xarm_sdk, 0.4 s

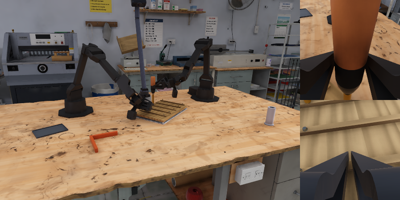R 285 -64 803, -39 66 -65, 86 51 0, 3. L 165 3 911, -27 -91 -31, -96 28 1, 30. Camera 1417 -471 1230, -90 33 -29, 34 94 1
right.set_servo_cartesian([284.5, -63.7, 802.9, 179.8, -49.5, 120.8])
right.set_gripper_position(35)
left.set_servo_cartesian([165.5, 2.6, 911.0, 178.3, -72.1, -104.6])
left.set_gripper_position(383)

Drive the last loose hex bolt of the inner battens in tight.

right.set_servo_cartesian([284.6, -63.8, 802.9, 179.7, -49.5, 120.8])
left.set_servo_cartesian([165.3, 2.6, 911.0, 178.4, -72.1, -104.6])
left.set_gripper_position(254)
